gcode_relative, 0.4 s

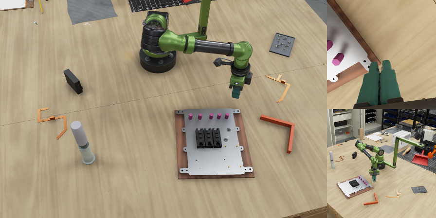R 340 236 82, 5 7 -100, -83 56 -1, 7. Camera 1047 -240 1033, -59 15 -79, 24 97 0

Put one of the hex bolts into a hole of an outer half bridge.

G91 G1 X42.0 Y-50.3 Z0.6 A3.2 B-2.2 C-33.6 S0.0
